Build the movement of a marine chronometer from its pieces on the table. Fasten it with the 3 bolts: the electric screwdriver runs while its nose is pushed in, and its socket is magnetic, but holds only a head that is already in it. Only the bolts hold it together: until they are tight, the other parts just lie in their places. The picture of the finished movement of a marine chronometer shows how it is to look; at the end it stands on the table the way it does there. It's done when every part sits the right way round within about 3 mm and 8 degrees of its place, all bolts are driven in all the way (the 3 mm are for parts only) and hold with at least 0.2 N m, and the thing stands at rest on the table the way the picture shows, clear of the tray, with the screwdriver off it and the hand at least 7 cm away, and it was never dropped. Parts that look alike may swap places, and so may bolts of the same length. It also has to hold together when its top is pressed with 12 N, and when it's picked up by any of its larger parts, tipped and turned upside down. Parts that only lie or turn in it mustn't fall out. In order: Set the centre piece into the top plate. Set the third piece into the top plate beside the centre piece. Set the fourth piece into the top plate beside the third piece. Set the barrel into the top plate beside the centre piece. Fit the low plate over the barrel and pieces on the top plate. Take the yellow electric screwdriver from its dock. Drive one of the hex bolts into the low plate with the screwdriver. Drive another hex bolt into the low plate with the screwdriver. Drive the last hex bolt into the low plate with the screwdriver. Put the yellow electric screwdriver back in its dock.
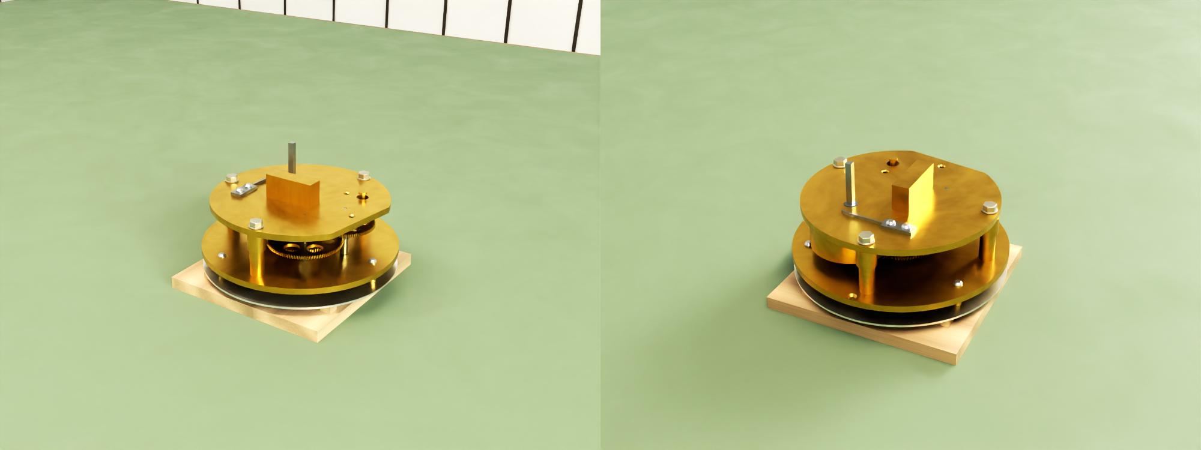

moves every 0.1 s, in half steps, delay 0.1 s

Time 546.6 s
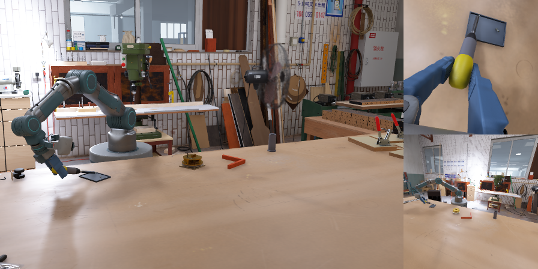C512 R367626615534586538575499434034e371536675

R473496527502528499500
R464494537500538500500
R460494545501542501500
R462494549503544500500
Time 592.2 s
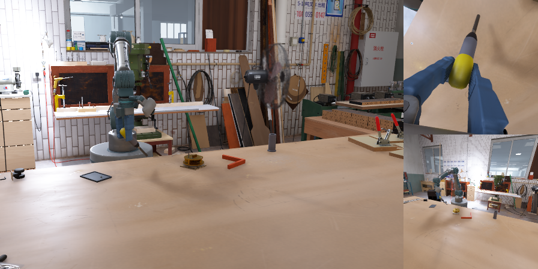C512 R423598648504600502575498434034e403493732

R408522485512558486500
R410522489510558485500
R410524495508560481500
R411522501506560480500
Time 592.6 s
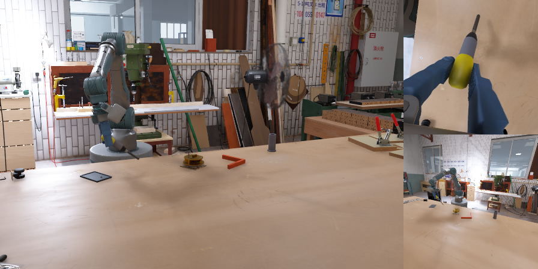C512 R403603645518598506539498408034e396495725

R411522508503558482500
R415526516503558482500
R419530521499558482500
R423532524497558480500
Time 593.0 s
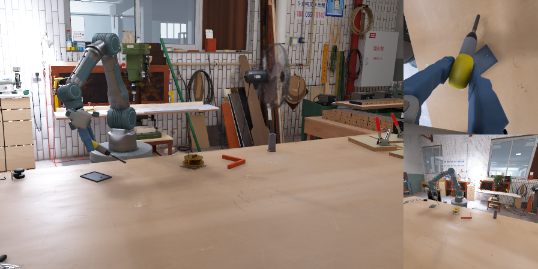C512 R385609646534594496495498400034e387496724

R425532526495556482500
R433534526496552484500
R444534522495544487500
R459534517495534491500
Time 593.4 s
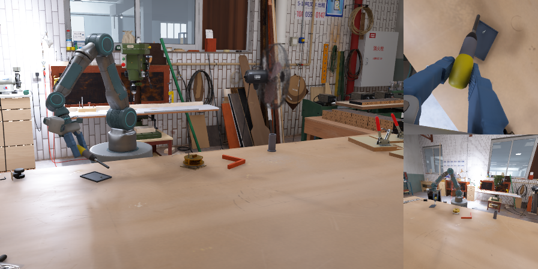C512 R369617651541588477455498411034e379496726

R472532512498522494500
R487526509498512496500
R496518505
R502510503
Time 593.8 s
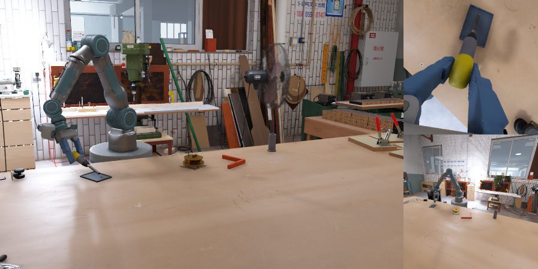C512 R364624653541586469442498418034e374498725

R502504503
hold
hold
hold
R501496502
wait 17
R501496502499500498500
hold
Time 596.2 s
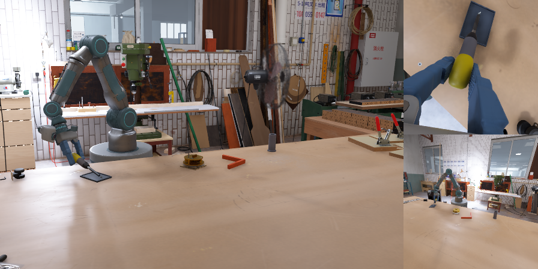C512 R364626653541586469443498418034e373498724

hold
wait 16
R504496502
R505498501
R506498499
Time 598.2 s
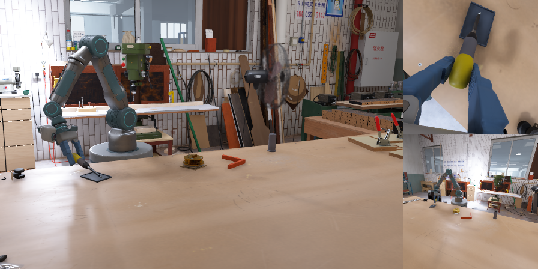C512 R365626653541586469443498418034e373498724

R507500496
R509500495
R509498495
R511496496
